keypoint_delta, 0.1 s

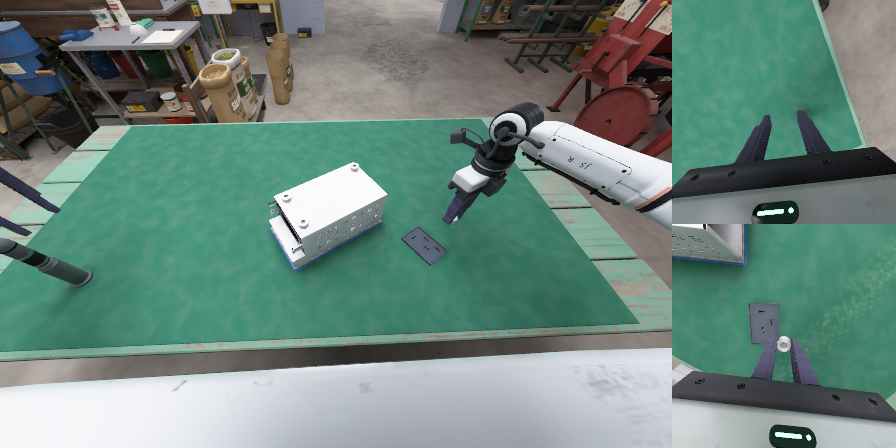R 314 476 369, -1 100 -1, 87 1 50, 24. L -606 358 273, 1 100 0, -28 1 -96, 48. Base. Camera 589, 0 81 58, 100 0 0

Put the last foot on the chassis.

R460480516522500510478500490 L455495484493500501505500497 B500500500
